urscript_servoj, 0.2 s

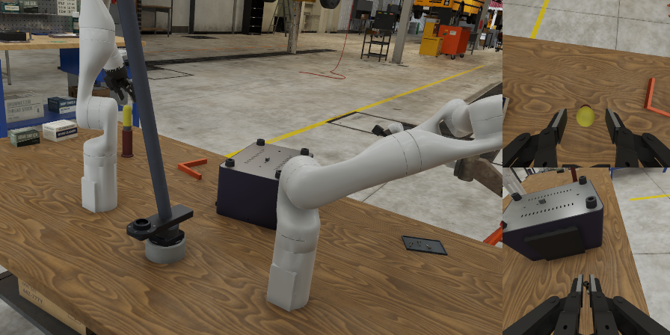R joints -45 70 -70 74 15 73 81, 573 -274 167, -13 73 -67, 99 5 -14, 8. L joints -38 11 19 117 -42 39 77, 406 618 239, 49 8 -87, 16 -99 0, 57. Camera -730 -706 627, 79 51 -35, 57 -82 10
servoj([-0.7938, 1.2249, -1.2228, 1.2847, 0.2660, 1.2816, 1.4068]) # right
rq_move(230) # right
servoj([-0.6590, 0.1925, 0.3320, 2.0457, -0.7406, 0.6761, 1.3518]) # left
rq_move(86) # left

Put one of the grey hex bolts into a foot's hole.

servoj([-0.7817, 1.2820, -1.2760, 1.3281, 0.1899, 1.2003, 1.4133]) # right
rq_move(237) # right
servoj([-0.6586, 0.1922, 0.3321, 2.0457, -0.7398, 0.6760, 1.3509]) # left
